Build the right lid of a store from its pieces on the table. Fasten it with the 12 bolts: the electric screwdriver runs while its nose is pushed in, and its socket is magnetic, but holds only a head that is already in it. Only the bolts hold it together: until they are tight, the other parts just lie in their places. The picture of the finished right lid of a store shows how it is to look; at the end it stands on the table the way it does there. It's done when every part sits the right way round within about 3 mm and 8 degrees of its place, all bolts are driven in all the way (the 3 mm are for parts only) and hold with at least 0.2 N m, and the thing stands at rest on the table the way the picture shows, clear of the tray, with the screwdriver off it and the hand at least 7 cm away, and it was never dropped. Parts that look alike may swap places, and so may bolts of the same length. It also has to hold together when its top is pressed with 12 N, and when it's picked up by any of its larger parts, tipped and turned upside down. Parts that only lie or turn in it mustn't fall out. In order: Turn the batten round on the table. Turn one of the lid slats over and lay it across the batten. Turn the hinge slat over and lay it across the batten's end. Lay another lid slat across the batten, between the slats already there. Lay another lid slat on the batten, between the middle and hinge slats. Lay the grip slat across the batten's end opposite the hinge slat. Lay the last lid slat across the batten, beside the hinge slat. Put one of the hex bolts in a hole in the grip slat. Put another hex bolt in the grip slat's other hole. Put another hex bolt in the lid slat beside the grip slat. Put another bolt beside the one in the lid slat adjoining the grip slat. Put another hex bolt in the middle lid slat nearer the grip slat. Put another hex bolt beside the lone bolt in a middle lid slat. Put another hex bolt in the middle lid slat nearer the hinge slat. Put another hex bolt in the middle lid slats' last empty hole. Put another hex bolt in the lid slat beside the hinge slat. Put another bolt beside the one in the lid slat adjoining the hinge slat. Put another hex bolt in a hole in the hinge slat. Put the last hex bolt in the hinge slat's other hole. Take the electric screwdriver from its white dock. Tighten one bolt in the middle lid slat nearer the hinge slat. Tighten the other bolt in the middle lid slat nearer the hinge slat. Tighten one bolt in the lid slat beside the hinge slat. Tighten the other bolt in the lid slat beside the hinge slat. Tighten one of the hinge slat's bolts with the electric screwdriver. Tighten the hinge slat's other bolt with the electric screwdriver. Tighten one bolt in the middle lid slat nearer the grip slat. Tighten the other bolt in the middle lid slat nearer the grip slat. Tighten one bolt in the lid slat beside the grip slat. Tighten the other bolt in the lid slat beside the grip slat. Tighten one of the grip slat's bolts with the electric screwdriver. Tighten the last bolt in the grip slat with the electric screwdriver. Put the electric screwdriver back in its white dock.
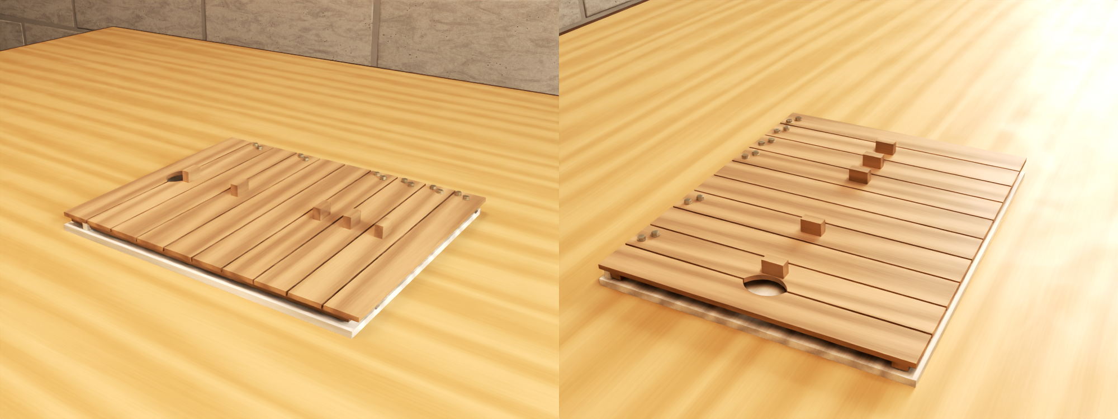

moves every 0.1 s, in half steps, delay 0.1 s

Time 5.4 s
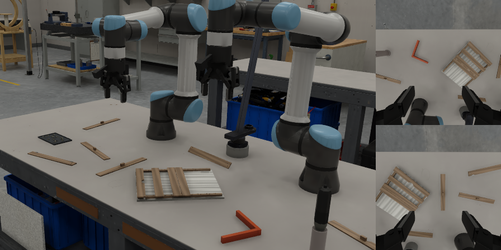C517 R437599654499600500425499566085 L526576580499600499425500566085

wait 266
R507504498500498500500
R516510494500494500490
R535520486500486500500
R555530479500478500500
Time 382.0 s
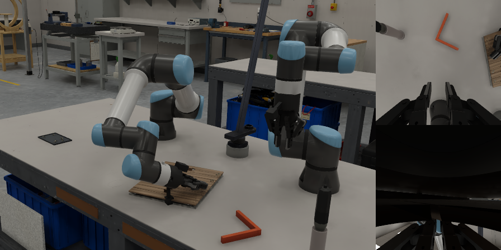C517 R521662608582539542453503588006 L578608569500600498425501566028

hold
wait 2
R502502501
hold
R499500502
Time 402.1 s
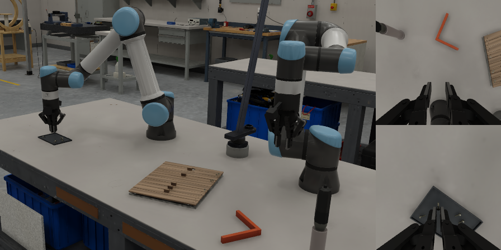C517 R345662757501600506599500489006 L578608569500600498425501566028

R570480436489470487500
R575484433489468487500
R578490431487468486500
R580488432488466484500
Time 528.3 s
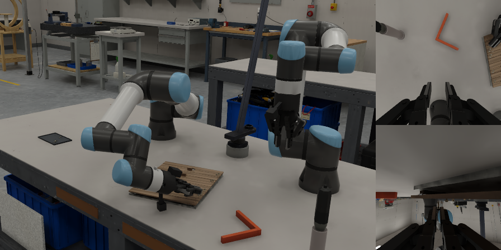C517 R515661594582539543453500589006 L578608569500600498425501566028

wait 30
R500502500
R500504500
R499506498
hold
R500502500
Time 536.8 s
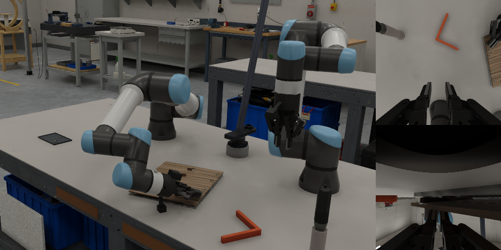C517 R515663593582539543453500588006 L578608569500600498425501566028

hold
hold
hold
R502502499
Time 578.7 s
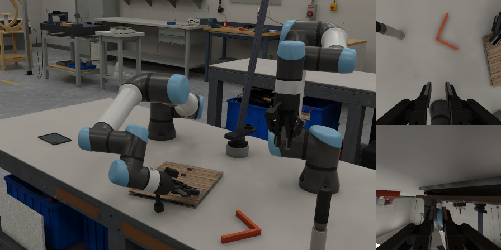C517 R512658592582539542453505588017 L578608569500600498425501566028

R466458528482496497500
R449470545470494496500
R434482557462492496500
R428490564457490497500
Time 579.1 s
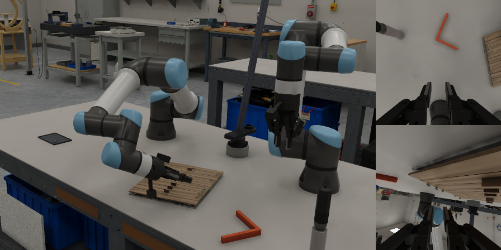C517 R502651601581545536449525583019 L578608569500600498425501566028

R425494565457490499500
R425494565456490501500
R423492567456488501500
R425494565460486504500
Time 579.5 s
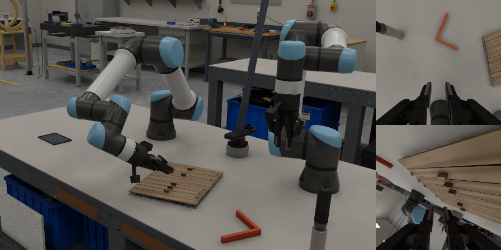C517 R488651614580553527445548569019 L578608569500600498425501566028

R423496565459486506500
R423498567461484506500
R425498567463484507500
R425498567463484509500
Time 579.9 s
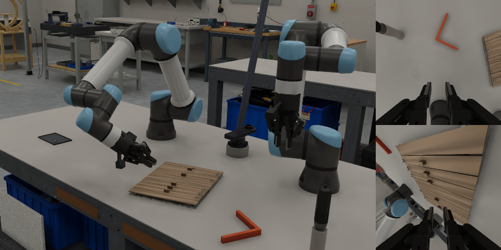C517 R469650631575563517436565542019 L578608569500600498425501566028

R425498565464484511500
R423498567466482512500
R425498565468482512500
R423500567469480515500
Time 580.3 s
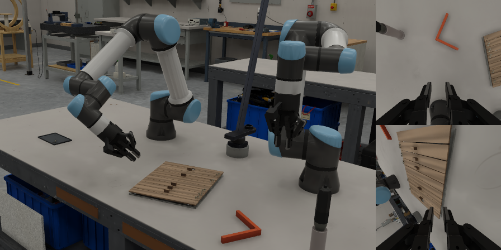C517 R452650645569572508428567516019 L578608569500600498425501566028

R423502567469480515500
R425502565471480515500
R423500567473480518500
R423500565477480519500
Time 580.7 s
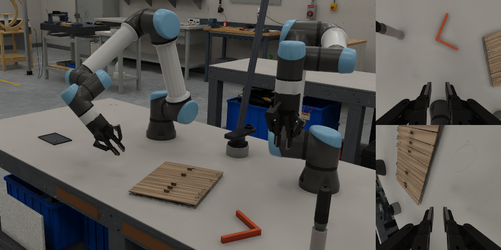C517 R438650658561579501421561492019 L578608569500600498425501566028

R423502565478478519500
R423502567478476519500
R423504567480478520500
R423506567482478520500
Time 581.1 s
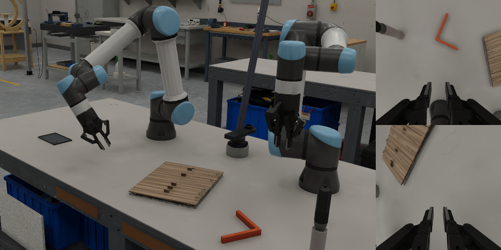C517 R421650673550586495417547470019 L578608569500600498425501566028

R423506567484476521500
R423506565487476519500
R423506567488476522500
R421508566490476522500
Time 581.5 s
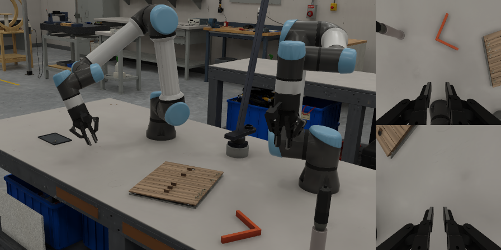C517 R405652688539592492419530450019 L578608569500600498425501566028

R423508567493476521500
R423508567494476521500
R422508569494476521500
R422510569497476520500
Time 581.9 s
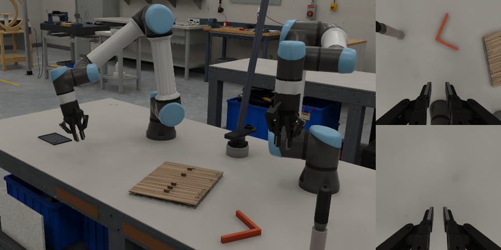C517 R388653703526596492426514435019 L578608569500600498425501566028

R422512569499476520500
R422512569501476521500
R425512567503476519500
R423512565505478520500
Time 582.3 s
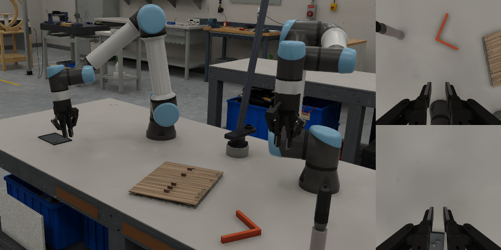C517 R370656720512599495440503420019 L578608569500600498425501566028

R424514563506478518500
R429516558506480516500
R445520546507484512500
R464520528504490509500
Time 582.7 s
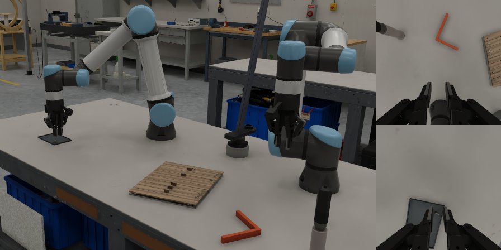C517 R356659733502600500452501412019 L578608569500600498425501566028

R480518513503494505500
R493510504
hold
hold
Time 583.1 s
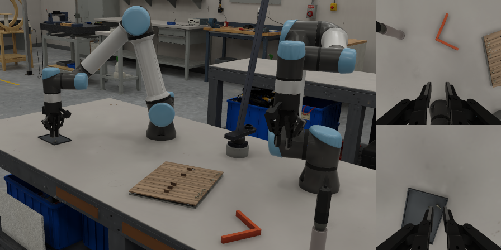C517 R353662735500600501454501411019 L578608569500600498425501566028

hold
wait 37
R498500499500500500481
R499506498
R499514496
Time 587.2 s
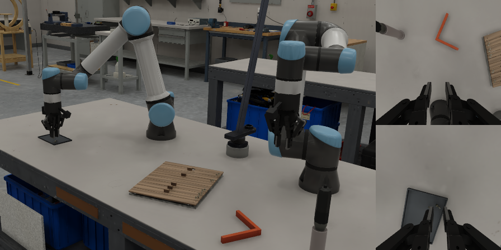C517 R353662734500600501454501411000 L578608569500600498425501566028

R499520496498500501500
R499520498
R501516498
R500510500
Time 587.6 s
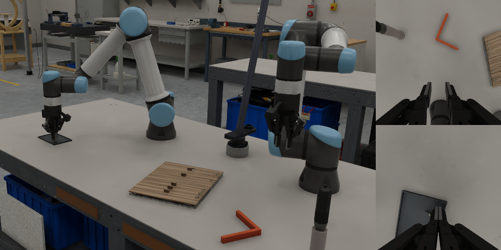C517 R353666734499600500454500411000 L578608569500600498425501566028

R500504500
hold
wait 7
R500502500
hold
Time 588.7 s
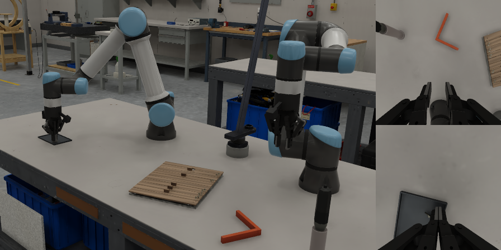C517 R353667734499600500454500411000 L578608569500600498425501566028

R500504500
hold
R500504500
R501504502
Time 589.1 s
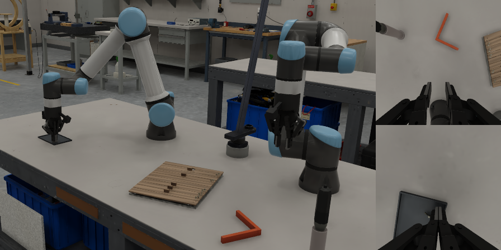C517 R353667734499600500454500411000 L578608569500600498425501566028

R503502505
R502502507
R502504509
R504502509
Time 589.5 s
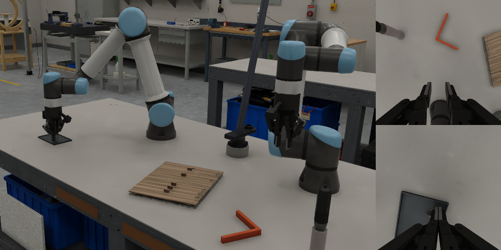C517 R353667735499600500454500411000 L578608569500600498425501566028

R504502509
R504502509
R503504511
R503504511
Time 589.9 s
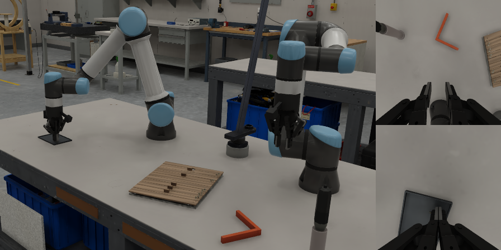C517 R354667736499600500454500411000 L578608569500600498425501566028

R504502509
R504502509
R504502509
R504504509
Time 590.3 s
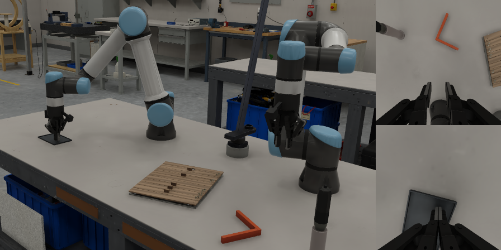C517 R354667739499600500454500411000 L578608569500600498425501566028

R504504509
R503502511
R503502511
R504502509
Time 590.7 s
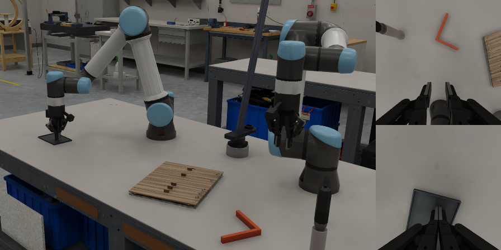C517 R355667741499600500454500411000 L578608569500600498425501566028

R503504505
R501504502
hold
hold
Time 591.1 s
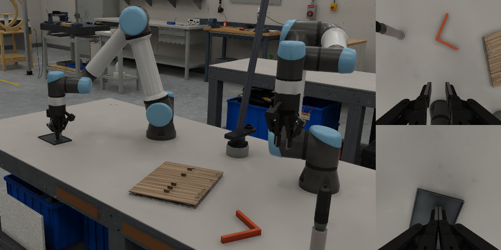C517 R355667742499600500454500411000 L578608569500600498425501566028

hold
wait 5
R500500500
R500496500
R500486500500506500500
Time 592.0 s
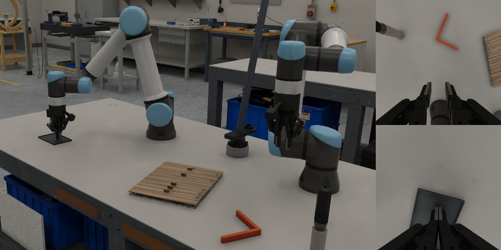C517 R355667742499600500454500411000 L578608569500600498425501566028

R498474499500516500511
R498460499500530500500
R499452498500548500500
R497450497500562500500
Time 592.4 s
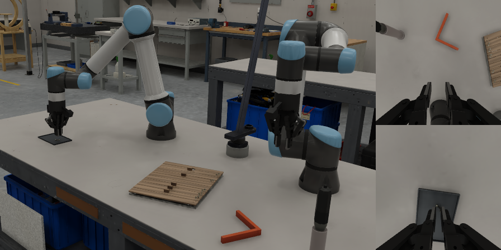C517 R355659742499600500435499424011 L578608569500600498425501566028

R496454499500570500500
R496458499498574501500
R497464497498574501500
R497472497498576499500
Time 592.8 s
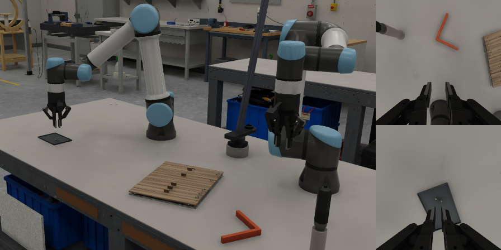C517 R355650741497600500405498469011 L578608569500600498425501566028

R497478497498576499500
R499488498498576499500
R497494497498574501500
R496502499498574501500
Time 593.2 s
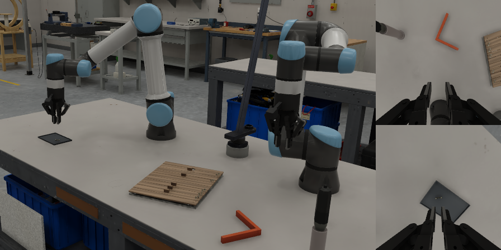C517 R354647741497600500402497518011 L578608569500600498425501566028

R496508499498574499500
R499518498496576499500
R499524498496576501500
R499532498498574501500
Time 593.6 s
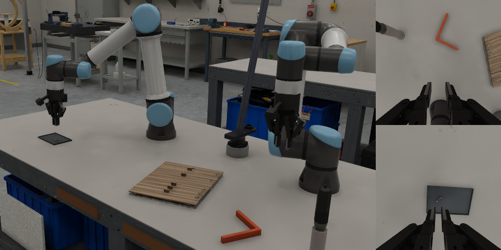C517 R353650740496600499432498573011 L578608569500600498425501566028

R497538497498572501500
R497540497498562501500
R498540499498548501500
R500532500498532501500
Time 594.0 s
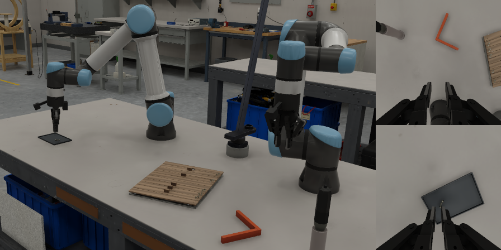C517 R353659740494600500472499596011 L578608569500600498425501566028

R500524500498516499500
R500512500500506500500
hold
hold
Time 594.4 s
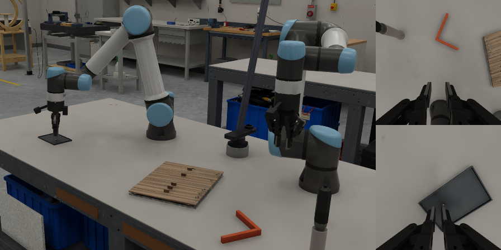C517 R353662740494600500480499598011 L578608569500600498425501566028

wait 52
R503504503
R510512509
R515520514500498500500
R517524515
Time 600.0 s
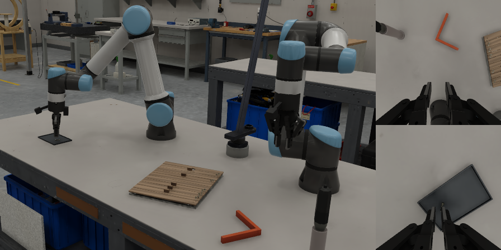C517 R354664741494600500480499598011 L578608569500600498425501566028

R513522512
R505516505
R502510501
R500508500
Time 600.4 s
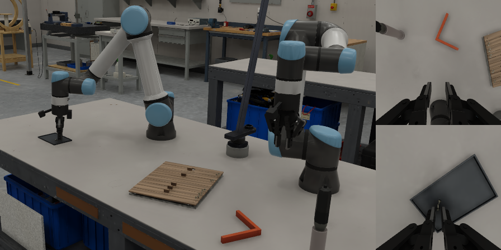C517 R356668743494600500479499598011 L578608569500600498425501566028

hold
R500502500
hold
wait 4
R500502500500500500489
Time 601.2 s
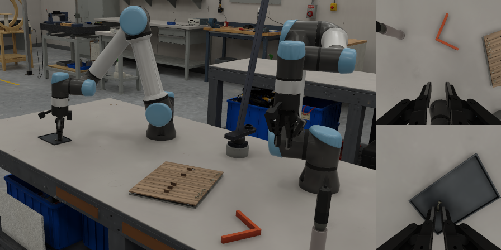C517 R356669743494600500479499598011 L578608569500600498425501566028

hold
hold
hold
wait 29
R500504500500500500514
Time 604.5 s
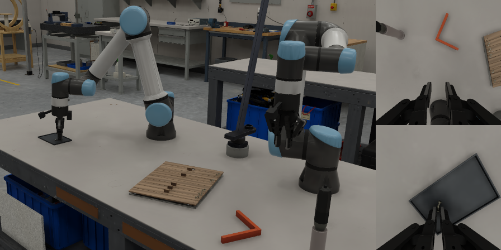C517 R356669743494600500479499598006 L578608569500600498425501566028

R500504500500500500505
hold
hold
hold
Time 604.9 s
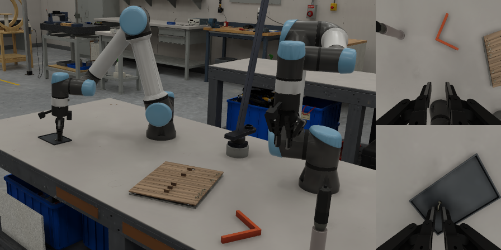C517 R356669743494600500479499598011 L578608569500600498425501566028

R500498500
R500492500
R494480498
R488466499
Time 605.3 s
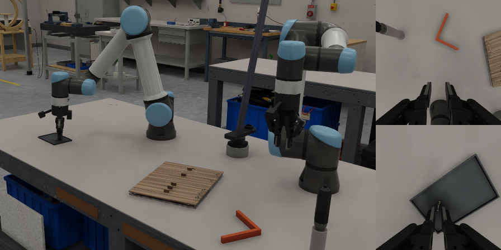C517 R356668743494600500479499598011 L578608569500600498425501566028

R482464497
R479472494
R483488495
R490500497
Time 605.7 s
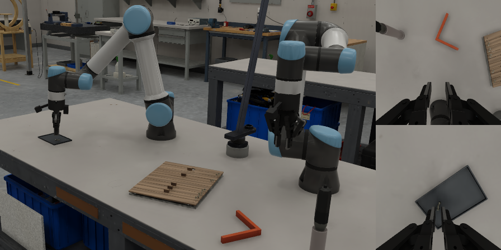C517 R352661742494600500479499598011 L578608569500600498425501566028

hold
hold
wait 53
R504506501
R512514503
